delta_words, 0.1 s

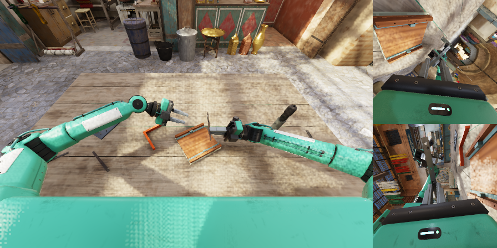R 114 484 336, -99 -11 -1, -11 99 4, 10. L -11 462 392, 90 43 0, 38 -79 49, 28. Base. Head 0 52. Camera 632, 0 79 61, 100 0 0

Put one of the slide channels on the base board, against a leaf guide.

R left 34 up 12 away 11 tipnear 2 tipleft 8 close 10 L right 2 up 10 near 2 tipaway 19 cw 7 tipright 7 B500500500 E500500
